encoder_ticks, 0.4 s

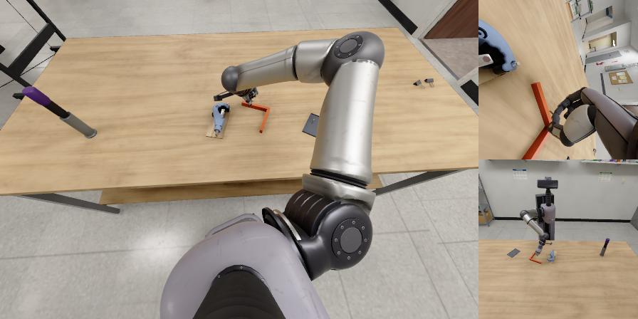R joints 121 38 38 95 72 73 -97, 544 -277 69, -23 -30 -93, 83 -56 -2, 0, tips 15 34 90, 16 45 91, 6 36 58, -8 34 52. Torso joints 668. Base. Head -24 64. Camera 108 -27 560, 40 -18 -90, -41 -91 0
3423,2481,2478,3127,2869,2878,950,0,15,34,90,16,45,91,6,36,58,-8,34,52,668,0,0,2048,1776,2776

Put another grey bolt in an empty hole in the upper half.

3416,2446,2483,3136,2822,2815,871,0,15,35,89,16,44,90,6,36,58,-8,34,52,668,0,0,2048,1777,2776
